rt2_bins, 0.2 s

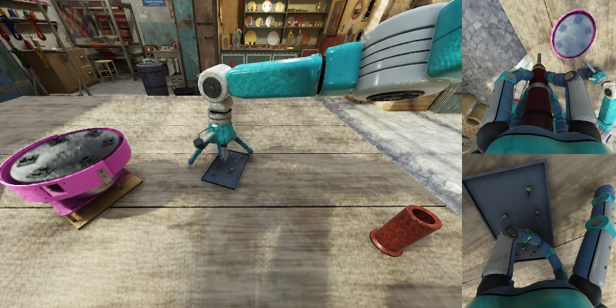R 505 -127 11, 0 0 -100, 100 -9 0, 0, tips 0 -6 111, 92 0 112, 0 6 110, -92 0 112. L 371 272 410, 0 0 -100, 100 0 0, 23, tips 0 19 122, 20 0 123, 0 -17 122, -16 0 123. Base. Head -20 38. Camera 158 -29 313, 74 -27 -62, -34 -94 0

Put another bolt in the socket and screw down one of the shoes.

0 128 128 135 128 128 128 255 128 129 127 126 128 130 128 127 128 131 128 130 128 128 128 128 128 128 239 128 128 128 128 128 128 128 128 128 128 128 128 128 128 128 128 128
